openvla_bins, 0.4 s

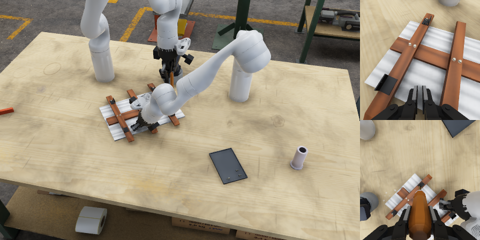R -43 -168 1278, 1 71 71, -32 67 -67, 30. L -170 19 1360, -41 28 87, 67 -55 50, 8. Camera 1014, 0 -70 -71

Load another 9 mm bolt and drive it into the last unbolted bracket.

128 129 128 128 128 128 0 128 128 128 128 128 128 27
